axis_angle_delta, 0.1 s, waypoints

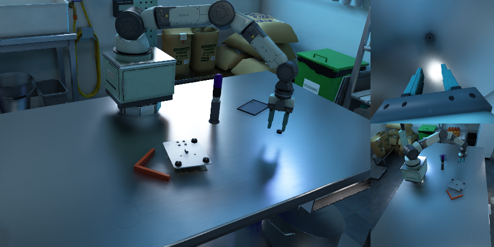R 495 370 61, 7 -9 -99, 79 61 0, 44. Camera 1450 -645 749, -75 47 -46, 50 86 6

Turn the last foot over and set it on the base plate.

position: -3.8 6.1 -0.8; rotation: -0.59 -0.50 0.63 10.5
